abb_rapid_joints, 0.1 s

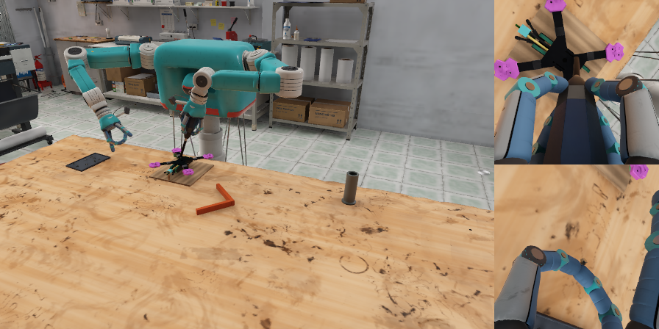R joints 71 70 -86 115 -80 36 -118, 425 -179 86, 10 57 -81, 97 -22 -3, 0, tips 0 -4 111, 87 0 116, 0 4 111, -86 0 116. L joints 75 58 -65 122 -87 70 -20, 383 118 174, 1 -36 -93, -13 -92 36, 28, tips 0 21 122, 21 0 122, 0 -21 122, -20 0 122. Torso joints 404. Base. Camera 1450 790 635, -83 -34 -44, -38 93 0
T_ROB_R: MoveAbsJ [70.8,70.3,-85.9,114.9,-79.7,35.7,-118.2], vmax, fine, tool0;
T_ROB_R: g_MoveTo 0.0;
T_ROB_R: Set_thumb [0.0,-4.1,110.9];
T_ROB_R: Set_index [87.0,0.0,115.6];
T_ROB_R: Set_middle [0.0,4.2,111.1];
T_ROB_R: Set_ring [-86.1,0.0,116.2];
T_ROB_L: MoveAbsJ [74.9,58.4,-65.2,122.0,-86.7,70.2,-19.7], vmax, fine, tool0;
T_ROB_L: g_MoveTo 27.8;
T_ROB_L: Set_thumb [0.0,20.6,121.9];
T_ROB_L: Set_index [20.7,0.0,121.9];
T_ROB_L: Set_middle [0.0,-20.6,122.4];
T_ROB_L: Set_ring [-20.2,0.0,122.2];
Set_torso [403.8];
Set_base [0.0,0.0,0.0];

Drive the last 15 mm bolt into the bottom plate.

T_ROB_R: MoveAbsJ [70.2,70.0,-86.9,117.6,-79.6,29.3,-120.6], vmax, fine, tool0;
T_ROB_R: Set_thumb [0.0,-0.1,108.0];
T_ROB_R: Set_index [85.2,0.0,116.8];
T_ROB_R: Set_middle [0.0,-1.7,106.1];
T_ROB_R: Set_ring [-84.7,0.0,117.3];
T_ROB_L: MoveAbsJ [76.3,58.0,-64.2,120.7,-84.3,71.4,-21.2], vmax, fine, tool0;
T_ROB_L: g_MoveTo 12.9;
T_ROB_L: Set_thumb [0.0,-5.0,105.2];
T_ROB_L: Set_index [-15.2,2.5,94.0];
T_ROB_L: Set_middle [-2.0,15.4,95.4];
T_ROB_L: Set_ring [14.9,3.0,96.2];
Set_torso [399.5];
